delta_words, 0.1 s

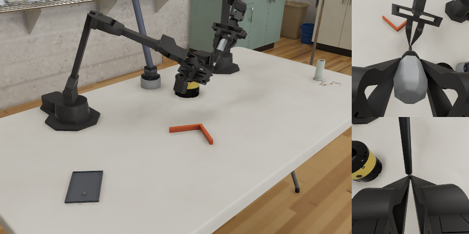R 129 576 1457, 47 73 49, 73 -1 -68, 2. L 196 454 1534, -39 81 -43, -81 -8 58, 33. Camera 703, 1 45 89, 100 -2 0

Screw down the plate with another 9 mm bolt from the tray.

R tipaway 0 close 2 L tipnear 5 cw 11 tipright 6 close 4
